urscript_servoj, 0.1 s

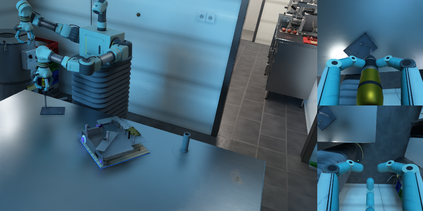R joints 120 70 -88 116 -125 147 -78, 356 -371 348, 0 0 -100, -34 -94 0, 36, tips 0 -26 133, 23 13 133, -22 13 133. L joints 84 2 -81 82 -141 122 -20, 495 -68 149, 2 1 -100, 55 -83 0, 28, tips 0 22 132, 18 -10 132, -20 -11 132. Torso joints 325. Base. Camera 1734 1353 1025, -80 -39 -46, -49 86 11
servoj([2.1019, 1.2181, -1.5289, 2.0254, -2.1859, 2.5736, -1.3677]) # right
rq_move(190) # right
set_thumb([0.000, -0.026, 0.133]) # right
set_index([0.023, 0.013, 0.133]) # right
set_middle([-0.022, 0.013, 0.133]) # right
servoj([1.4581, 0.0265, -1.4079, 1.4250, -2.4591, 2.1255, -0.3410]) # left
rq_move(205) # left
set_thumb([0.000, 0.022, 0.132]) # left
set_index([0.018, -0.010, 0.132]) # left
set_middle([-0.020, -0.011, 0.132]) # left
set_torso([0.325])
set_base([0.000, 0.000, 0.0000])

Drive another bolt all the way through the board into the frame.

set_index([0.023, 0.014, 0.133]) # right
servoj([1.4537, 0.0266, -1.4095, 1.4243, -2.4609, 2.1211, -0.3398]) # left
rq_move(232) # left
set_thumb([0.001, 0.004, 0.119]) # left
set_index([-0.003, 0.005, 0.113]) # left
set_middle([-0.001, 0.001, 0.117]) # left
set_base([0.000, 0.000, 0.0002])
